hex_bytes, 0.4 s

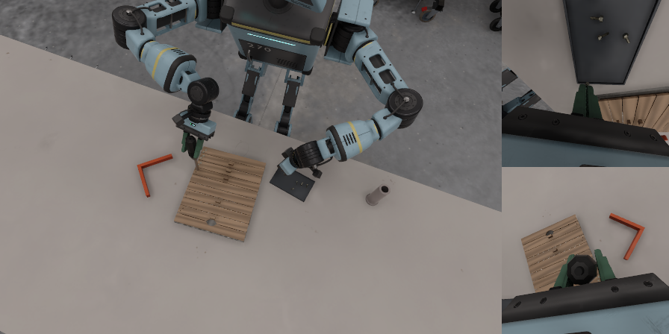R -156 866 466, -25 84 -49, -89 0 45, 35. L 167 1011 494, -26 93 27, -72 0 -70, 2. Base. Camera 1811, 4 90 43, 100 -5 0

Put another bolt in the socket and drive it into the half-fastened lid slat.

7CF7FF845800800800FFB6A19268416A183FB81FFF800800800
